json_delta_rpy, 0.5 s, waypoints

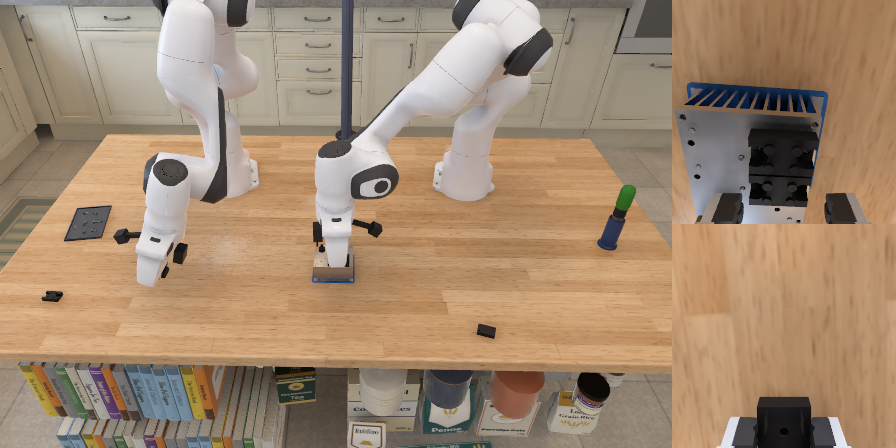R 505 -430 61, -1 -27 -96, -100 8 -1, 28. L 452 -21 72, 0 0 -100, 100 7 0, 46. Camera 1416 6 894, -79 -2 -61, -3 100 0

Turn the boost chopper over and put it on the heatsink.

{"right": {"position": {"x": -17.7, "y": 115.5, "z": 18.6}, "rotation": {"roll": -0.2, "pitch": 0.2, "yaw": 1.4}, "grip": 0.23}, "left": {"position": {"x": 23.3, "y": 43.3, "z": 14.3}, "rotation": {"roll": 0.0, "pitch": -0.1, "yaw": 32.4}, "grip": 0.63}}
